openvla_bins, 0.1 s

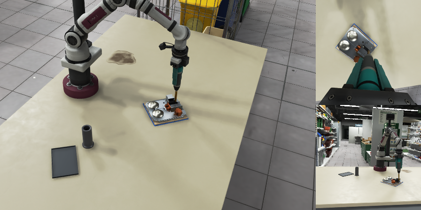R 86 -114 1551, -3 72 69, 54 -57 62, 33. Camera 1820, 7 -76 -64

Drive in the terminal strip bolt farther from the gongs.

128 128 128 128 128 128 1
